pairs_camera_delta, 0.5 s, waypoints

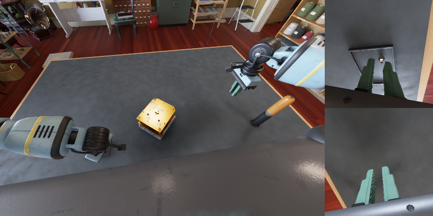R 349 -77 568, 0 58 82, -12 -81 57, 14. L -282 199 548, -33 46 82, -28 79 -55, 17. Camera 593, 0 -57 -82

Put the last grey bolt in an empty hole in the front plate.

R: position x=+0 y=+0 z=+0 | L: position x=+8 y=+0 z=-5 rotation rx=+0.1 ry=-9.1 rz=-13.1
